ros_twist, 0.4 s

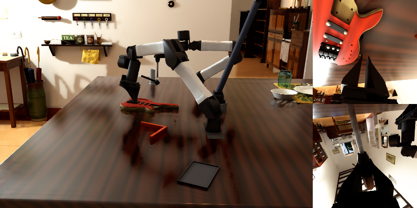R 332 -260 1003, 94 34 -8, -35 94 -3, 27. L 428 59 825, 22 17 -96, 1 98 17, 14. Camera 263 1599 1262, 4 -96 -28, -100 -4 1

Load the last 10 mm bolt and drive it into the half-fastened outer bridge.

right_twist: {linear: {x: 0.000, y: 0.000, z: 0.000}, angular: {x: 0.00, y: 0.00, z: 0.00}}
right_gripper: {position: 0.017}
left_twist: {linear: {x: 0.038, y: 0.006, z: 0.001}, angular: {x: -0.43, y: 0.04, z: 1.39}}
left_gripper: {position: 0.014}
